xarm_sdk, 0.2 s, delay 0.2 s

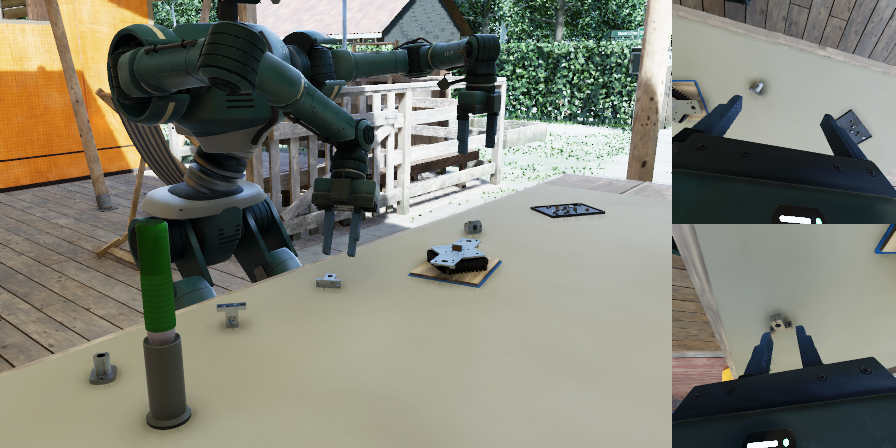R 405 -82 57, 22 -44 -87, 89 46 0, 33. L 396 391 183, 0 0 -100, 0 100 0, 110. Base. Camera 1084 -836 379, -65 71 -26, 74 67 -1
right.set_servo_cartesian([404.9, -82.5, 57.1, -179.9, 29.7, 117.2])
right.set_gripper_position(257)
left.set_servo_cartesian([395.9, 391.4, 183.3, 179.9, -0.2, -179.9])
left.set_gripper_position(850)
base.move(0.0, 0.0, 0.0)

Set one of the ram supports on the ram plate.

right.set_servo_cartesian([399.1, -97.1, 29.5, -179.9, 30.0, 122.7])
left.set_servo_cartesian([395.9, 391.5, 183.3, 179.9, -0.1, -179.8])
base.move(0.1, 0.1, 0.0)
